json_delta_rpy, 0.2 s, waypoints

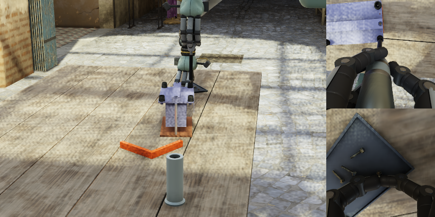R 517 -444 4, 1 3 -100, 17 98 3, 0, tips 0 -8 128, 23 94 136, 0 5 130, -23 90 139. L 447 -78 268, 1 2 -100, 0 -100 -2, 24, tips 0 18 144, 23 1 145, 0 -24 146, -23 3 143. Camera 193 1647 568, 19 -94 -29, -98 -20 -1

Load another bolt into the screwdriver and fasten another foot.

{"right": {"position": {"x": -0.1, "y": 0.0, "z": -0.3}, "rotation": {"roll": -0.2, "pitch": 0.1, "yaw": 0.0}, "thumb": {"thumb_x": 0.0, "thumb_y": 2.9, "thumb_z": -1.9}, "index": {"index_x": 0.0, "index_y": -0.3, "index_z": 0.1}, "middle": {"middle_x": 0.0, "middle_y": -4.0, "middle_z": -2.0}, "ring": {"ring_x": 0.0, "ring_y": -1.0, "ring_z": 0.0}}, "left": {"position": {"x": 0.4, "y": 0.1, "z": 1.9}, "grip": 0.08, "thumb": {"thumb_x": 0.0, "thumb_y": -17.9, "thumb_z": -7.6}, "index": {"index_x": 0.0, "index_y": 0.6, "index_z": -0.2}, "middle": {"middle_x": 0.0, "middle_y": 25.8, "middle_z": -10.9}, "ring": {"ring_x": 0.0, "ring_y": 0.7, "ring_z": -0.2}}}
